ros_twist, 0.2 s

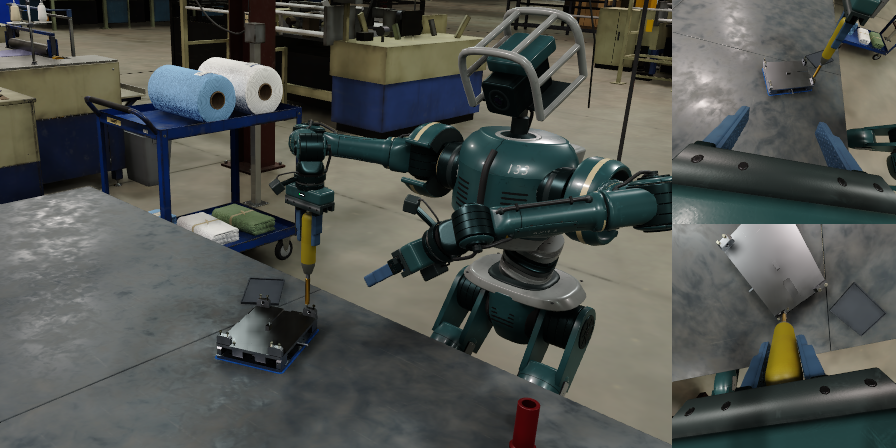R 391 -290 231, 0 0 -100, 1 -100 0, 34. L 513 48 296, 1 -78 -63, -100 -2 0, 90. Base. Camera 1440 791 816, -68 -65 -34, -70 72 3

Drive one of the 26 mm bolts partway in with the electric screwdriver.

right_twist: {linear: {x: 0.000, y: 0.000, z: 0.000}, angular: {x: 0.00, y: 0.00, z: 0.00}}
right_gripper: {position: 0.000}
left_twist: {linear: {x: 0.000, y: 0.000, z: 0.000}, angular: {x: 0.00, y: 0.00, z: 0.00}}
left_gripper: {position: 0.090}
cmd_vel: {linear: {x: 0.000, y: 0.000}, angular: {z: 0.00}}
